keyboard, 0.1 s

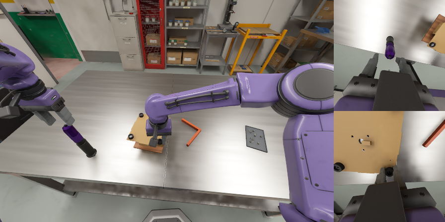R -31 475 287, 0 100 0, 100 0 5, 24. L -383 334 283, 0 100 0, 100 0 -2, 60. Base. Head -3 45. Camera 587, 0 71 71, 100 0 0

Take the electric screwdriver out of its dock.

R> f1 x23
